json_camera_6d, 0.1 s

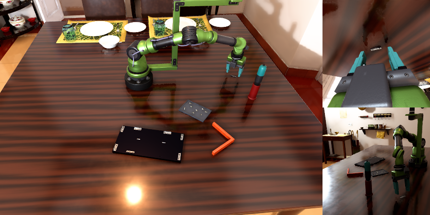R 447 -218 1398, 13 58 81, -81 -41 42, 66. Camera 865, 0 -71 -70
{"arm": {"position": [0.447, -0.218, 1.398], "rotation": [-0.575, 0.705, -0.416, -0.809, -0.410, 0.422], "gripper": 0.066}}

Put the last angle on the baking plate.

{"arm": {"position": [0.447, -0.218, 1.398], "rotation": [-0.575, 0.705, -0.416, -0.809, -0.410, 0.422], "gripper": 0.066}}
